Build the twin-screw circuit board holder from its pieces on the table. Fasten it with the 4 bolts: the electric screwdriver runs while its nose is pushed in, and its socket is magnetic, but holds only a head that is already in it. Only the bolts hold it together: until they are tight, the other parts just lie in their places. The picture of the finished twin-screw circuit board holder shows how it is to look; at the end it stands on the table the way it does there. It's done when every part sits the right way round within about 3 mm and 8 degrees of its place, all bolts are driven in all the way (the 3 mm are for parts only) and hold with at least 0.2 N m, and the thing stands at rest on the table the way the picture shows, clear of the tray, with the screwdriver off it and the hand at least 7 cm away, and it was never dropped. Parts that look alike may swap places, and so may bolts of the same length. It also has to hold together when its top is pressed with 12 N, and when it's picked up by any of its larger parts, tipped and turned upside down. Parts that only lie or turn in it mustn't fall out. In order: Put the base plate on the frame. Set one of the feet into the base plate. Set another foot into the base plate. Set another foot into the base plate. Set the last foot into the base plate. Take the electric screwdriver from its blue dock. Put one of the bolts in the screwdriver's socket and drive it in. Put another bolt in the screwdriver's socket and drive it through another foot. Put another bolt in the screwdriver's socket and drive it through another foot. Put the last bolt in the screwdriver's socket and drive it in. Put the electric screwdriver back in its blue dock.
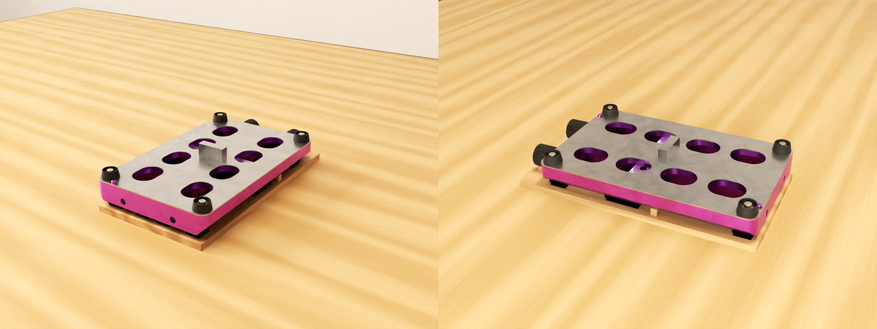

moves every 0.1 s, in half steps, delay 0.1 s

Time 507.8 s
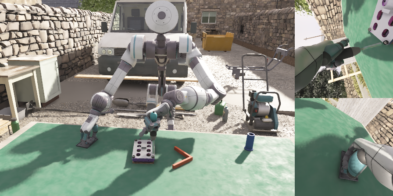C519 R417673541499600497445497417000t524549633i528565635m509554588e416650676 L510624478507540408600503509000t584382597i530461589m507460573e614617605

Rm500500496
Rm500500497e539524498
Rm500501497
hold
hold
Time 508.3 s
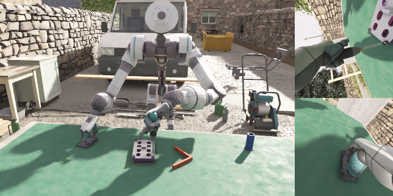C519 R417673542499600497445497417000t524549633i528565635m509555582e421653675 L510624478507540408600503509000t584382597i530461589m507460573e614617605

hold
hold
hold
Rt501503499
hold
Ri500498499
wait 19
R500498500
R502490501 L497496501
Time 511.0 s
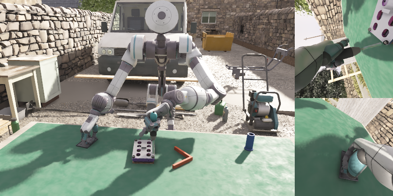C519 R417673542499600497445497417000t524549633i528565635m509555582e421653675 L510624478507540408600503509000t584382597i530461589m507460573e614617605

R506480500499500502500 L497492501
R511468500496496505500t501503498 L495486502
R515464501493490508500 L493482502
R516464502489484511500 L491480501
R518468503489478513500 L489478500
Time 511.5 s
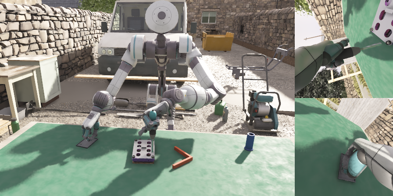C519 R419667541495600493448492415000t524549633i528565635m509555582e420653675 L509622478507540408600503509000t584382597i530461589m507460573e613616605

R523472502488474515500 L487474500
R523472500485472518500 L485470501503502499500
R523474500483472517500 L483470500
R523476500483470517500 L480472501504502500500
R521480501483470517500 L478474502
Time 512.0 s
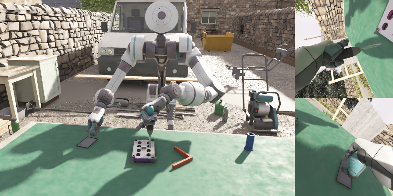C519 R424659541483596479471475408000t524549633i528565635m509555582e415652681 L505615478506540409600502508000t584382597i530461589m507460573e611613602

R521484501480470518500 L478472502503502499500
R523484502480470518500 L476476506503502499500
R523488502483470517500 L478474507503502499500
R522484500483470517500e461480530 L478472509504502500500
R522488498483470517500 L478470509504502500500
